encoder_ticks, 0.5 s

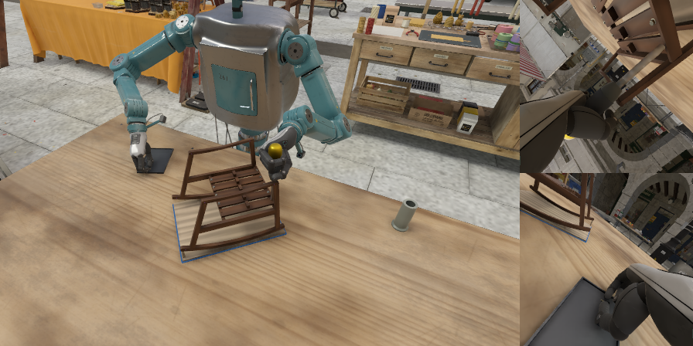R joints 66 47 -77 104 41 -43 47, 547 -133 0, 2 20 -98, 91 40 10, 0, tips 18 35 106, 19 58 108, 6 43 74. L joints 23 38 2 120 7 -42 -56, 614 415 251, 74 67 -3, -67 74 -2, 0, tips 35 -63 103, 20 -36 69, 6 -36 68. Torso joints 218. Base. Camera 1086 590 678, -68 -34 -65, -46 89 1
2795,2580,1175,3236,2516,1560,2577,0,18,35,106,19,58,108,6,43,74,2305,2483,2067,3414,2126,1571,1411,0,35,-63,103,20,-36,69,6,-36,68,218,0,0,2048

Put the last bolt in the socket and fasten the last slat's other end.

2792,2577,1174,3231,2513,1564,2577,0,19,41,104,20,53,105,6,43,71,2299,2480,2067,3410,2122,1582,1410,0,34,-65,102,23,-46,55,6,-47,59,218,0,0,2048
